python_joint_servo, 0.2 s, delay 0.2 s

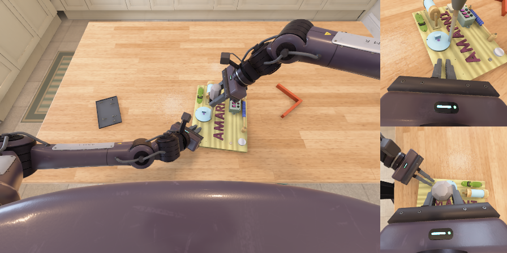R joints 93 50 -105 103 -48 19 58, 488 -81 156, 0 58 -82, 100 0 0, 34. L joints 43 40 -96 115 11 -48 -121, 427 -27 37, 63 -44 -64, -57 -82 0, 9. Torso joints 711. Base. Head 0 62. Camera 119 -1 642, 47 0 -88, 0 -100 0
right.servo_j([1.629, 0.866, -1.838, 1.797, -0.832, 0.336, 1.008])
right.gripper.move(0.034)
left.servo_j([0.745, 0.705, -1.680, 2.005, 0.195, -0.840, -2.109])
left.gripper.move(0.009)
torso.move(0.711)
base.move(0.000, 0.000, 0.000)
head.move(-0.001, 1.082)

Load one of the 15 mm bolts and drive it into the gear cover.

right.servo_j([1.630, 0.862, -1.837, 1.794, -0.835, 0.340, 1.010])
right.gripper.move(0.000)
left.servo_j([0.738, 0.695, -1.696, 1.980, 0.222, -0.824, -2.123])
left.gripper.move(0.010)
head.move(0.000, 1.080)
